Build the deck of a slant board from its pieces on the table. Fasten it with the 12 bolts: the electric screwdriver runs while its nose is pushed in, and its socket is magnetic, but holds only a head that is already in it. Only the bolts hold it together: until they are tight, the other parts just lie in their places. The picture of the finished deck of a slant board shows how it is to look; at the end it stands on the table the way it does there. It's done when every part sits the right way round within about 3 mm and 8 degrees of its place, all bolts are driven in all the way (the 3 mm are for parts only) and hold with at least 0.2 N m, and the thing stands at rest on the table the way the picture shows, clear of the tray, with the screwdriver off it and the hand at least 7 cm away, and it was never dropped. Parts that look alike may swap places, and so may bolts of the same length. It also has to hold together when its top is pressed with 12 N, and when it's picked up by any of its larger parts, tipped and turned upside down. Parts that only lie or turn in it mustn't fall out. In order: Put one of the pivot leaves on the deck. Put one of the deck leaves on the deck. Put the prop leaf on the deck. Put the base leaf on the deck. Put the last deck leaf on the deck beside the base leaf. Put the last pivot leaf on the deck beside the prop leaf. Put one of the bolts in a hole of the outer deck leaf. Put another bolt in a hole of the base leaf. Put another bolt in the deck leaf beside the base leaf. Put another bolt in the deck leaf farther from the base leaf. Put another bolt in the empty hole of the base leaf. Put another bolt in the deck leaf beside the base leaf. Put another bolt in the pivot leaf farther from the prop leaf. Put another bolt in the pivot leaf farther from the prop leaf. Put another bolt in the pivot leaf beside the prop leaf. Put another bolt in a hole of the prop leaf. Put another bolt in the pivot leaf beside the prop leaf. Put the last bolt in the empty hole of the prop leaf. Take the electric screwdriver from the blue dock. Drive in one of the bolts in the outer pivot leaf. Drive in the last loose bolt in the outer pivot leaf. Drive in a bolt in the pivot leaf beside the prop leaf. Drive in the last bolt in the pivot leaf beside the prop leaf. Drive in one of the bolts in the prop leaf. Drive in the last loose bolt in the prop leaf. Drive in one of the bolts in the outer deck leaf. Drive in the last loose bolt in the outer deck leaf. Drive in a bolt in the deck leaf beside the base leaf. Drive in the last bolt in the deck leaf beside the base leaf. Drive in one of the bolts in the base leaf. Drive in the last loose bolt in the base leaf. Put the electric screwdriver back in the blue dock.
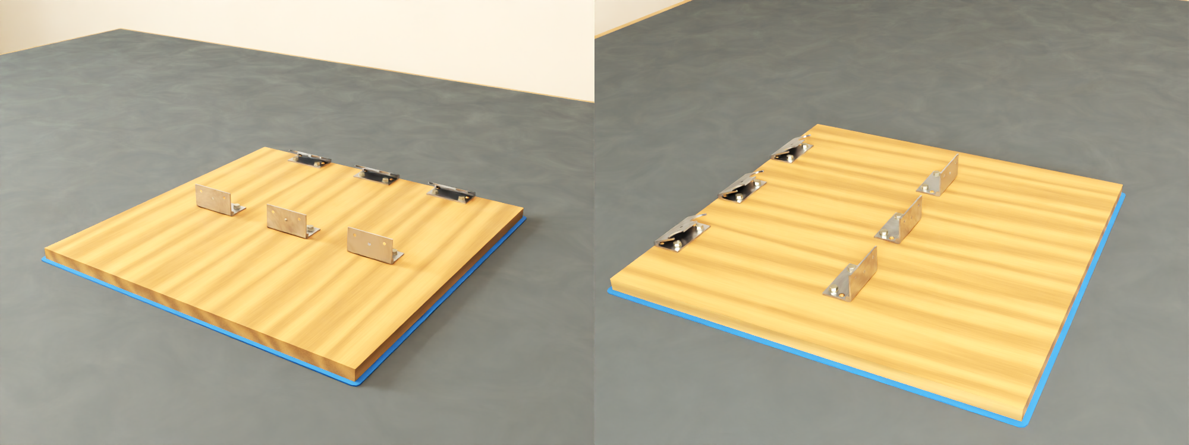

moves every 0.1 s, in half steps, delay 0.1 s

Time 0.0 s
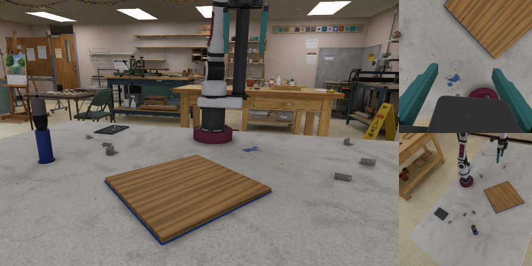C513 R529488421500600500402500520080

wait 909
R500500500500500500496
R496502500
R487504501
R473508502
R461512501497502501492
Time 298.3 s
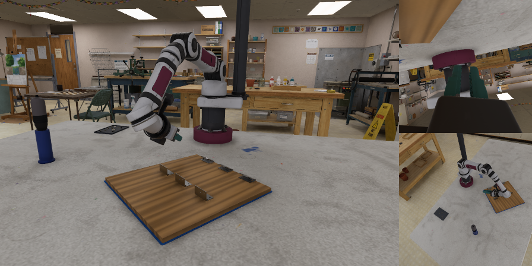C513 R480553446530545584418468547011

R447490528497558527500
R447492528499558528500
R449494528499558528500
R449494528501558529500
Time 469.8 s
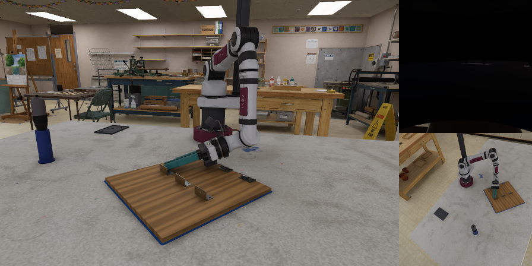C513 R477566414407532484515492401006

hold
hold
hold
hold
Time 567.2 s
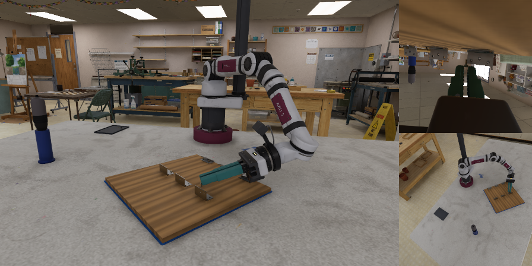C513 R502562382406530486515500401005

R500506500
hold
hold
hold
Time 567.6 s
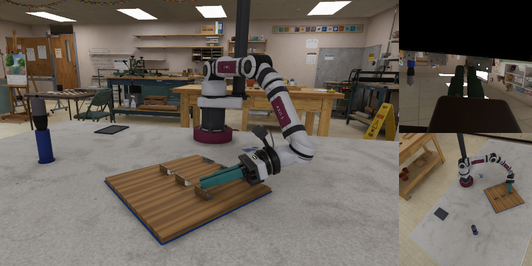C513 R502563382406530486515500401005

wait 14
R500502500499500497500
R501504503497500497500
R501504503497500497500
hold
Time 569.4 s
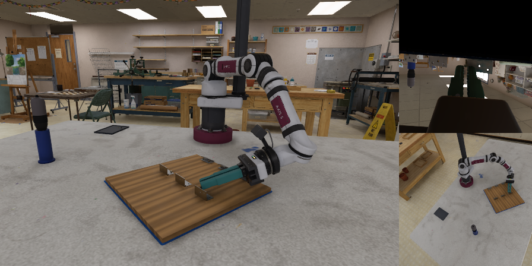C513 R502564382406531485515498401005

R500502500
R500504500
hold
hold
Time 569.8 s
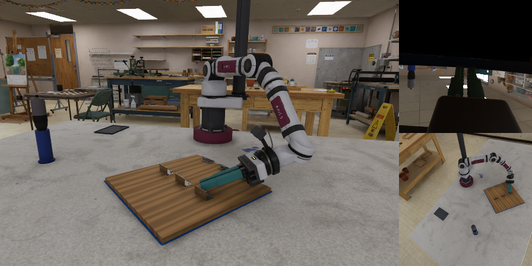C513 R502564382406532485515498401005

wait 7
R500502500
hold
R500504500
R500506500
hold
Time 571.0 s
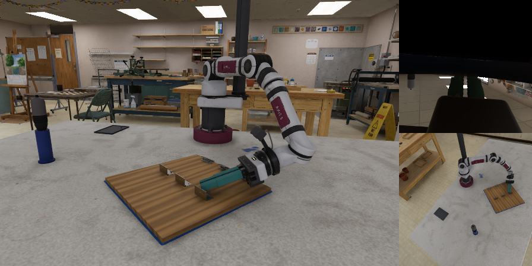C513 R502565382406532485515498401005

R500504500
R500504500
hold
hold
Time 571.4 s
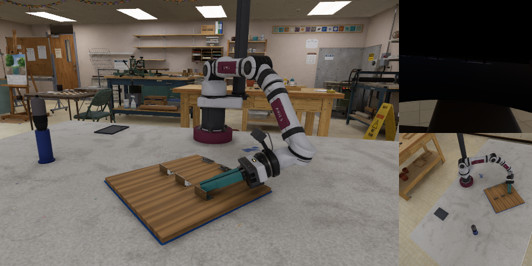C513 R502566382406532485515498401005

hold
hold
hold
hold
